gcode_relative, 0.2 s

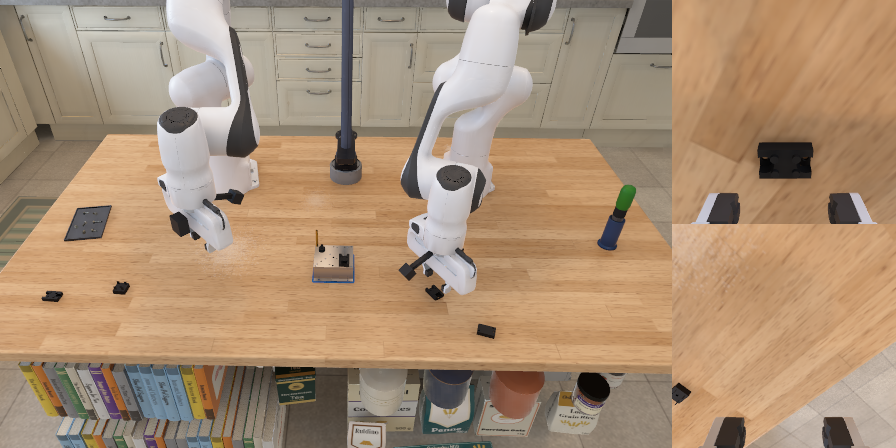R 558 -299 191, 0 0 -100, 71 71 0, 44. L 516 217 49, 0 0 -100, -85 -53 0, 50. Camera 1416 6 894, -79 -2 -61, -2 100 0

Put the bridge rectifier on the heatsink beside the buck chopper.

T2 G91 G1 X-0.1 Y-0.4 Z-15.2
